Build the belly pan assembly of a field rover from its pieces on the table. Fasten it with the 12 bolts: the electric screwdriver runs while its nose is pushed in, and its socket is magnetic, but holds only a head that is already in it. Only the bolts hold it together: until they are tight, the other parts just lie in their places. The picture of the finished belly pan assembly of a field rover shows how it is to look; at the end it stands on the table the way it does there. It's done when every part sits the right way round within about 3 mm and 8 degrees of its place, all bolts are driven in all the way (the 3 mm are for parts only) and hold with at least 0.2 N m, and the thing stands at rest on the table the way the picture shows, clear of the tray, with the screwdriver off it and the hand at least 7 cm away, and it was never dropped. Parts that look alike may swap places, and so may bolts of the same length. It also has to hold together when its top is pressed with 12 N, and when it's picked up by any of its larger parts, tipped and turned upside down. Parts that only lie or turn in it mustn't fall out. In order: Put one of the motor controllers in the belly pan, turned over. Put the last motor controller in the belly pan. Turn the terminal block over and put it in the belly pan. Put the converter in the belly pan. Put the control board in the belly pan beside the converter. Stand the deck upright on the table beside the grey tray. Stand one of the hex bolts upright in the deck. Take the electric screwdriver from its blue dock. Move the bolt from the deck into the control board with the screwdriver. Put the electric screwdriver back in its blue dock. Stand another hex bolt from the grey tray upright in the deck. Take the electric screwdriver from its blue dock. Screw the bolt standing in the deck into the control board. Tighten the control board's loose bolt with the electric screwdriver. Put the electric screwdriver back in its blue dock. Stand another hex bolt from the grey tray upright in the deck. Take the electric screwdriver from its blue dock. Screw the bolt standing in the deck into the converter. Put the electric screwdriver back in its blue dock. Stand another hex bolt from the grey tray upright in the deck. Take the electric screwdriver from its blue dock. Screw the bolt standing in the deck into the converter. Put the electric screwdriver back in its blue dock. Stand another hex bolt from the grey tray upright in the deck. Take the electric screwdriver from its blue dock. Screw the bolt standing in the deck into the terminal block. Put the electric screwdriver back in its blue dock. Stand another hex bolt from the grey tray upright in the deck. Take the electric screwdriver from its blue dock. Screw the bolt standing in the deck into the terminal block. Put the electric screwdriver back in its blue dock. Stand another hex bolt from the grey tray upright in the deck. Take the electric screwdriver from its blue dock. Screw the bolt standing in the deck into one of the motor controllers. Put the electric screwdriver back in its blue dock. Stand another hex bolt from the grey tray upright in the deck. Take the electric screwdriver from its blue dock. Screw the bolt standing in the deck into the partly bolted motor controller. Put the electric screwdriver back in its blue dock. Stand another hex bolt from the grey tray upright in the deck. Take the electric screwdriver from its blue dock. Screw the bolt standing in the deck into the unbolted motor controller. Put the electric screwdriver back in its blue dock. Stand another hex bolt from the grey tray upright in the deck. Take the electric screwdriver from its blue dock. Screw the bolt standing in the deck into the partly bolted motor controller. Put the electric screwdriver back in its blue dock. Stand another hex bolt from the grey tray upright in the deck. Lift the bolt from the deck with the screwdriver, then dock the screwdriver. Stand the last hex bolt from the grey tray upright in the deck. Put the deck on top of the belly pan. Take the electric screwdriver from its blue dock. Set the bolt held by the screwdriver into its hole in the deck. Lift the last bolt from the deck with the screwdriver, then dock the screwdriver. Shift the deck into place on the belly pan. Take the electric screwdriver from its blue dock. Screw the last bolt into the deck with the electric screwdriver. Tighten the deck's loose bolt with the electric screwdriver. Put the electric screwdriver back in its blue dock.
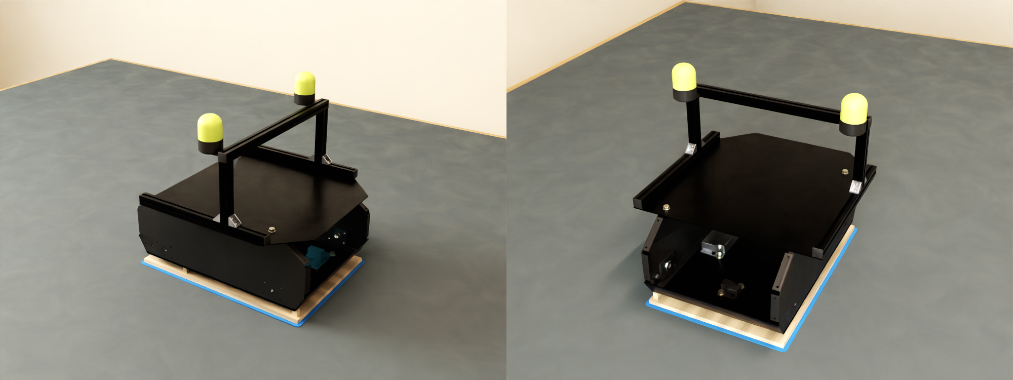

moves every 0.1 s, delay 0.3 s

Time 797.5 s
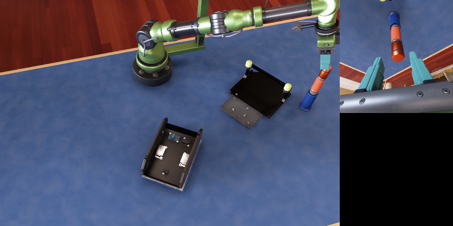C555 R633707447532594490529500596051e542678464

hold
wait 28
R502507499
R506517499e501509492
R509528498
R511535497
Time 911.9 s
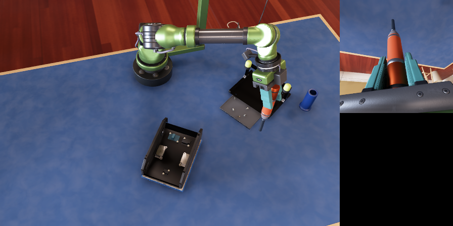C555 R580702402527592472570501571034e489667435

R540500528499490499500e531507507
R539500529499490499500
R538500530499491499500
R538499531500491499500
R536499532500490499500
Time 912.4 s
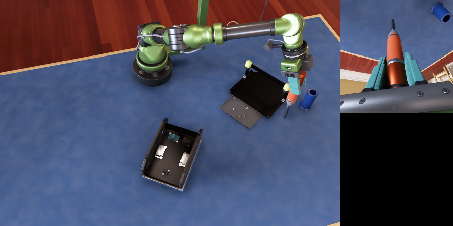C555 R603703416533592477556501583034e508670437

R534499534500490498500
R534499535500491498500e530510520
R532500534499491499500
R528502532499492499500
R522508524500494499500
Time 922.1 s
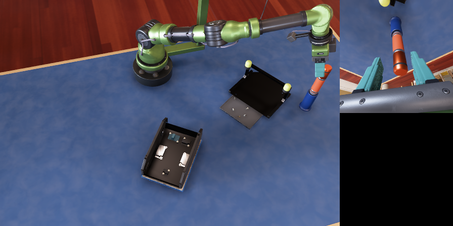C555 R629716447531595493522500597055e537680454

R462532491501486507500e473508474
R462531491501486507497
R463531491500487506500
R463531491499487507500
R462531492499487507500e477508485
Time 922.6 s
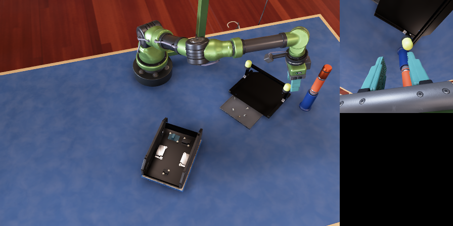C555 R611732443522597500501500600043e521683437

R462530492499487507495
R463530493499487506500
R464530493498487506500e480507490
R465529493498487506500
R471524494498489505497
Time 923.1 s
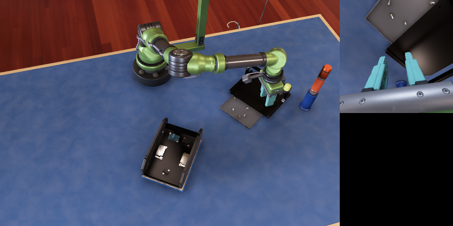C555 R589750438509600502473500596035e508687427

R480517496499493504507
R489509498499496502500
R495504499
hold
hold
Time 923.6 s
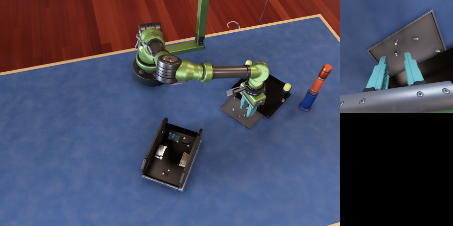C555 R573763435501600500455500589032e498689423

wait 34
R500501500500501501492
R500504499500502501500
R500506499500504500500
R501509500500505499500
R501510500500504500492e501509497
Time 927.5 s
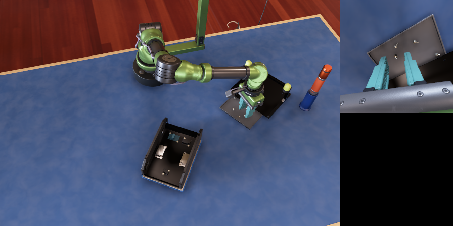C555 R573764435500600500455500589032e498689423

R501509500500501500492
R501507500500500500492
R500505500
hold
hold
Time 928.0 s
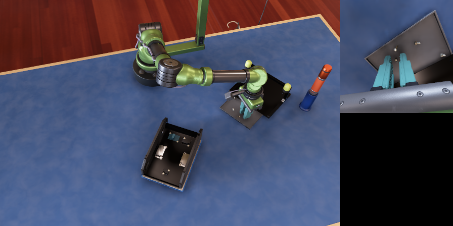C555 R573768435500600500461500592016e499692422

R500500500500500500495
hold
R500500500500500500497
hold
hold
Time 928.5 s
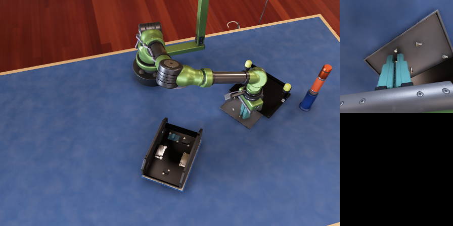C555 R573769435500600500460500592007e499693422

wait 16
R500498501500501500500
R500494501500502500500
R499491502500506500500
R498490504500514500500
R497492507500524500500e497498500
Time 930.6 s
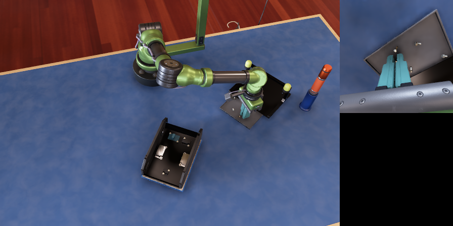C555 R573769435500600500461500592006e499693422

R496496511500532500500
R496499513500537500500
R496499513500538500500e498503499
R496500512500535500500
R497504509500529500500
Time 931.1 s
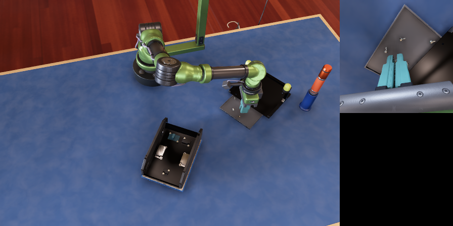C555 R572765439500600500502500600006e498691422

R498508506500521500500
R499511504501511500500
R499510502501504500500e501509497
R499506501500501500500
R500503500
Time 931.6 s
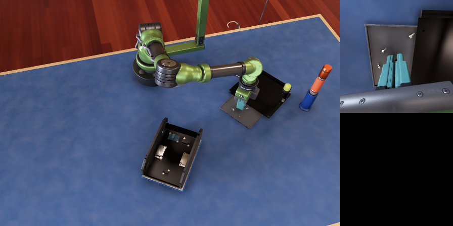C555 R570767444500600499551500586006e498692422

hold
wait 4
R500501500500500500508
hold
hold
hold
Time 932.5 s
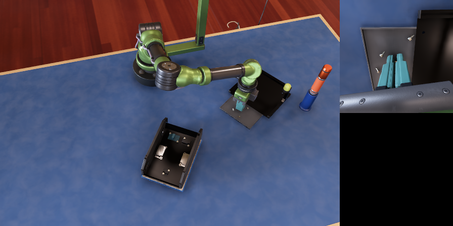C555 R570769444500600500554500584006e498695421

hold
R500495500
R499489501500500500518
R496490502
R494495504
R495498504
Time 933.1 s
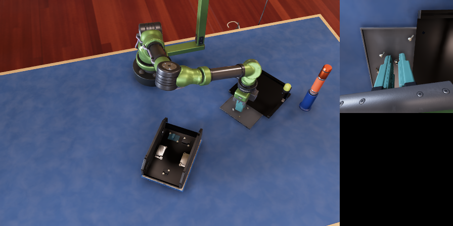C555 R570769444500600500554500584014e498694421

R498499502
hold
hold
hold
hold
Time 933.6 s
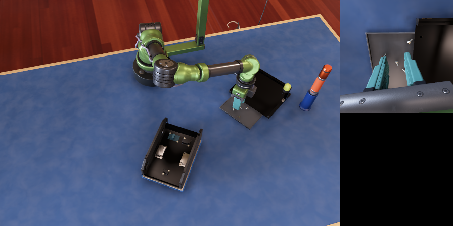C555 R568766446500600500554500584032e496692422

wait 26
R500500500500500500492
hold
hold
hold
hold
R500500500500500500492
hold
R500500500500500500494
hold
hold
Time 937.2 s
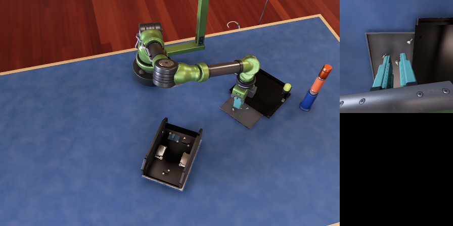C555 R568766446500600500554500584016e496692422

hold
R500500500500499500500
R500501500
R499503499500498500500
R499505499
R500506500
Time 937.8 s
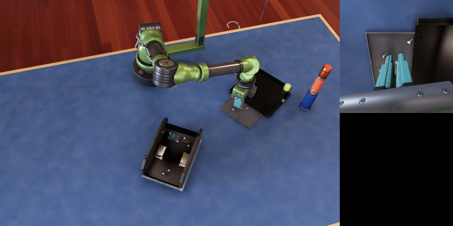C555 R568766446500600500554500584010e496692422

R500507501
R500506500
hold
hold
R500500500500500500496
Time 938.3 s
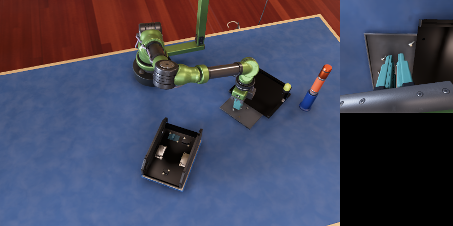C555 R568769446500600500552500585010e496693421

Re500504499
hold
R500500500
hold
R500500500500500500497
hold
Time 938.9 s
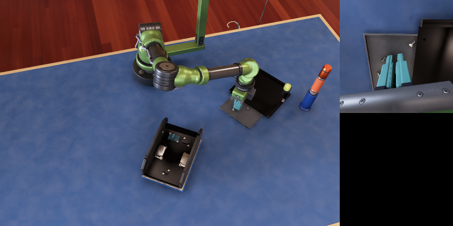C555 R568769446500600500552500585008e496694421

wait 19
R500497500
R500491501
R500483503503501505500
R499476507508502513500
R497475513513504520500
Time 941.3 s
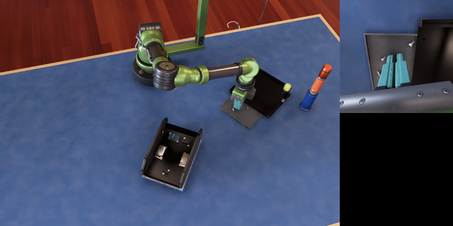C555 R568768446500600500552500585006e496694421

R497480517517506526500e537499513
R497487519521506529500
R498494520522506529500
R499501520522506529500
R498508520523506528500e540532516
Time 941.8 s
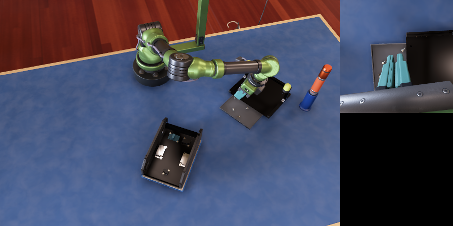C555 R567758451473594519558500582006e507689426

R499511516520505523500
R501512511514504516500
R501509506508502509500
R500504502503501504500
hold
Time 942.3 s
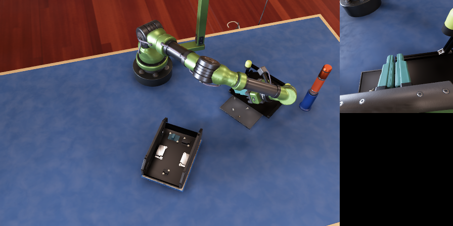C555 R566759461437553556566500575006e529702435

hold
hold
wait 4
R500503500
R499505500
R499505500
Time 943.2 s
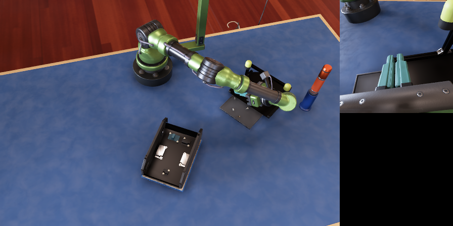C555 R566761463434544561568500573006e533706437

R500504500
R500504500
R500503500
R500502500
R500502500
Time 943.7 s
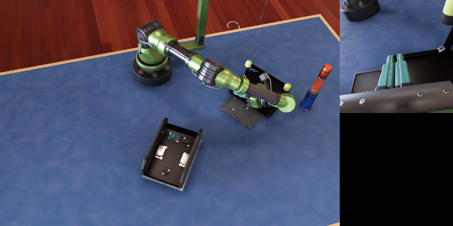C555 R566763462434544561568500573006e533707437

R500502500
hold
R500502500
hold
R500501499
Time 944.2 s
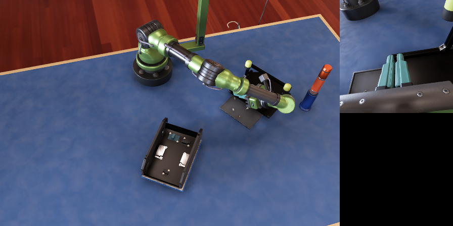C555 R566765462434544561568500573006e533708437

hold
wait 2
R499500500
R499500500500500500505
R500500500
hold
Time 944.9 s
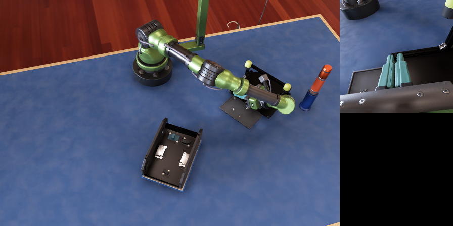C555 R566765462434544561568500573006e534709437

hold
hold
hold
R500499500
R500497500
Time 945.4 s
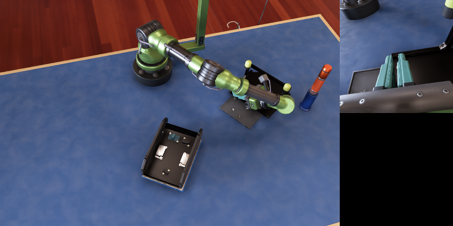C555 R566765462434544561568500573011e533709437

R500494500
R500490500
R500489500500500500509
R500489500
R499491500500500500523
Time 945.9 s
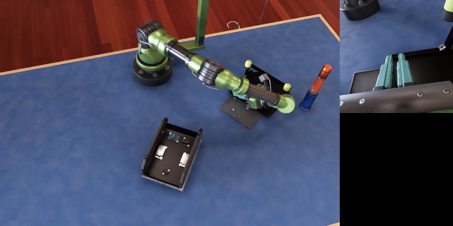C555 R566764462434544561568500573011e533708437

R499495500
R500498500
hold
hold
hold
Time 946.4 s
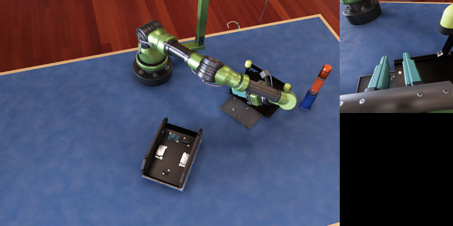C555 R566759462434544561568500573034e532704437

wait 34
R500499500
R500494500
R501487500499499498504
R501476501497498496500
R501466501494497494500
R502460501493497492500
R503457502492496490500e487465506
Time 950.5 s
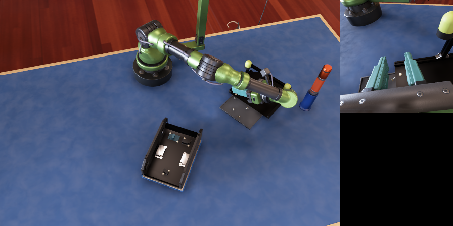C555 R566756462434545560568500574034e532701437

R506458501491496489500
R510459500490495488500
R514459498489494487505
R518460496489494485504
R523463494489494483500
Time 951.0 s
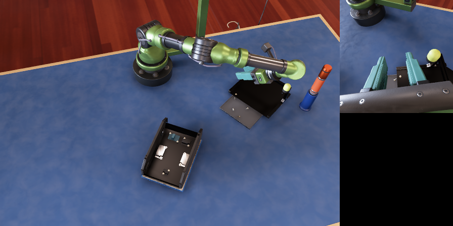C555 R567737463439561550563500578038e526683440

R528466492488493482506e502485519
R533469491488493480500
R537472491488493479504
R542477491488492479500
R547482490489492479506
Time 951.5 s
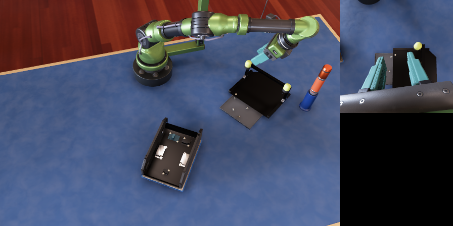C555 R579713460459587526553500585042e525669452

R549489489490493479500
R550496489491494479500
R551503489492494480500
R551509488494494482503
R548512488495495484500e517521501
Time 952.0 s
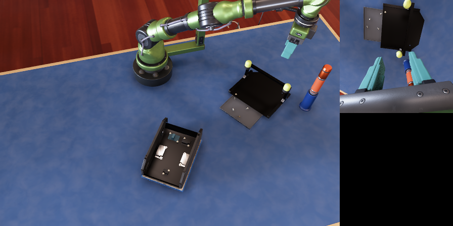C555 R602701455494600502540500592049e532668461

R543513490495496486500
R533511493497497489500
R522508495498498493500
R511505498499499496500
R504502499
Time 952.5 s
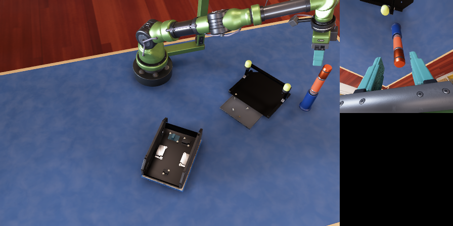C555 R628705449526596491531500595052e541678463

hold
hold
R500501500
hold
hold
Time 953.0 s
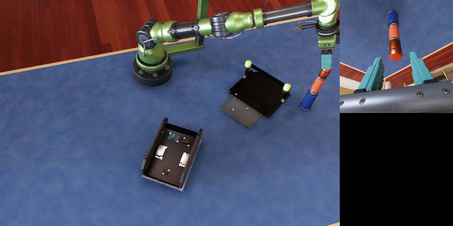C555 R634707448533594490529500596052e543680464

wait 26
R501503499
R504513498
R507524498
R510534497
R510537497
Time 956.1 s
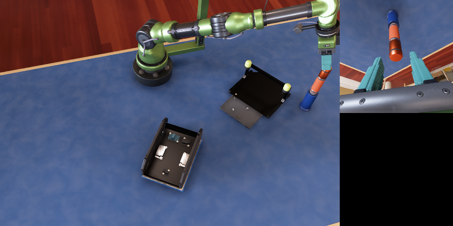C555 R634708448533594490529500596052e543680464

R507533498
R504526499
R502517499e501510494
R501510499
R500505499
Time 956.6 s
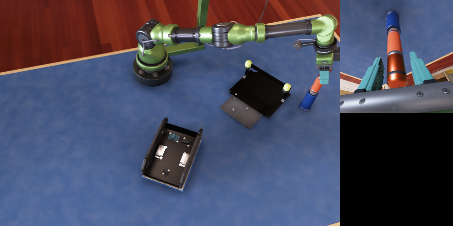C555 R638725446533594490529500596052e544687459

hold
hold
R500499501500500501460
R500499500500500501460
R500500500500500500460
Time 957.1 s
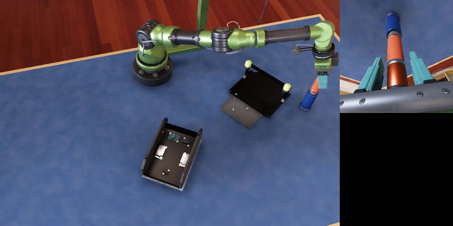C555 R639730446533594490529500596052e544689456

hold
R500500500500500500462
hold
hold
hold
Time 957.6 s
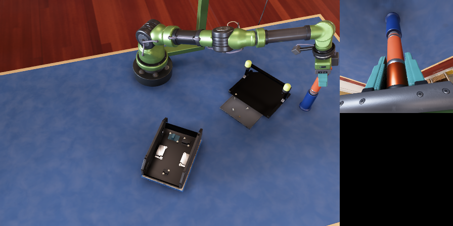C555 R639730446532594490529500596034e544690457

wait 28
R500497500
R500494499
R500487499500500499500
R500481500
R498477501499500498500
R495474502498500496500
R493471501498500495500
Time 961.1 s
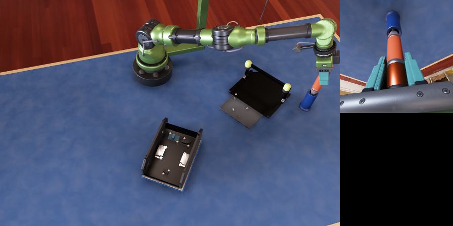C555 R639728446533594490529500596034e544689458

R493469502499500495500
R493467502499500496500
R492466502
R485465502e491485502
R477466503
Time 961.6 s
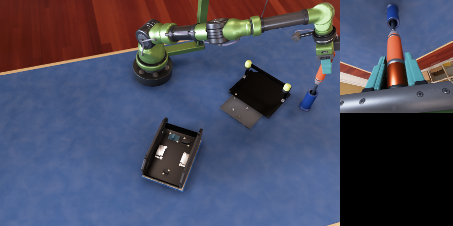C555 R636711447540591488529500596034e539680456

R469468503500501501500
R462470506
R456477507501501501500
R453486508501501502500e456479484
R452495508501502502500
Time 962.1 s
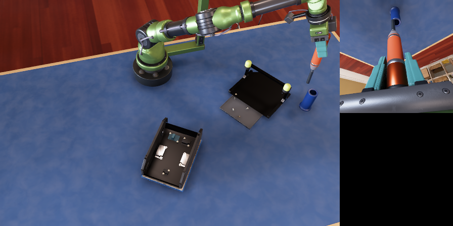C555 R624693448540591487530501595034e530670456

R452501508501502502500
R452507509501501502500e456491488
R453512509501501502500
R455517508501501502500
R457521507501501502500e462504488
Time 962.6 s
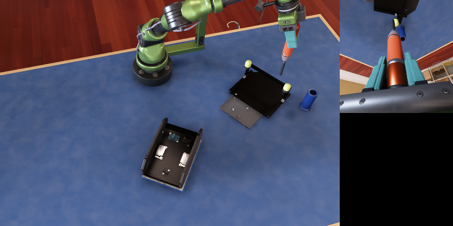C555 R598689453538592487532500595034e505659448

R459526506501501502500
R462530505501501502500
R465533506
R468536506e476516486
R473536505501501501500
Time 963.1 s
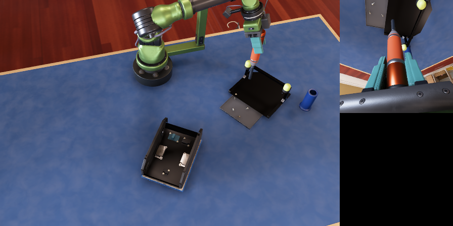C555 R574701457535593487534501594034e483659441

R479533505
R487526503
R494516501500500501500
R497507500
R499502500
